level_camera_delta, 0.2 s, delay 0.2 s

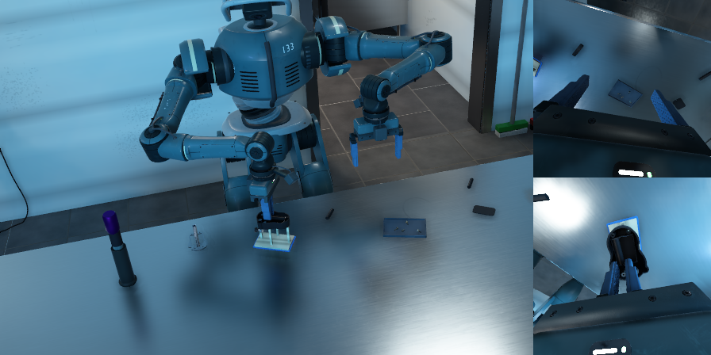R -103 1042 1446, 0 100 0, -30 0 -95, 12. L 203 958 1545, 0 100 0, 98 0 18, 110. Base. Camera 1130, -6 54 84, 99 10 0

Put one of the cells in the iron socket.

R499491500500500499511 L500500500 B500500500
